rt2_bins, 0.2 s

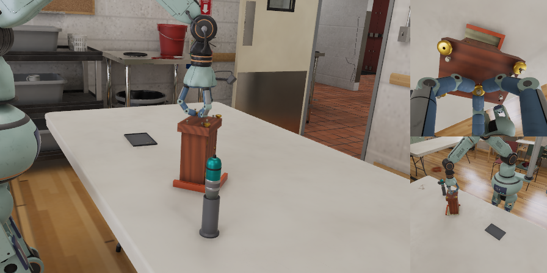R 519 -242 208, 0 0 -100, -90 -43 0, 12, tips 0 -15 132, 12 7 132, -12 6 132. Base. Camera -50 -1214 494, 50 81 -29, 86 -51 6

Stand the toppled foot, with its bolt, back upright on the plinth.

0 118 130 128 130 125 129 255 128 128 128 128 128 128 128 128 128 128 128 128
